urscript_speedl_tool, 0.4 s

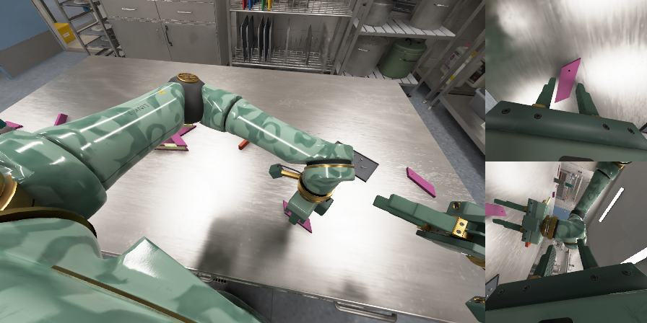R 238 279 132, -86 0 51, -26 -87 -43, 42. L 145 463 192, -1 100 0, 66 1 75, 40. Base. Head 31 52. Camera 486, 0 79 62, 100 0 0

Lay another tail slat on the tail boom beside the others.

speedl(in_tool([0.000, 0.000, 0.000, 0.00, 0.00, 0.00]), a=5) # right
rq_move(157) # right
speedl(in_tool([0.001, 0.000, 0.018, 0.00, 0.00, 0.00]), a=5) # left
rq_move(163) # left
set_base([0.000, 0.000, 0.000])
set_head([0.00, 0.00])
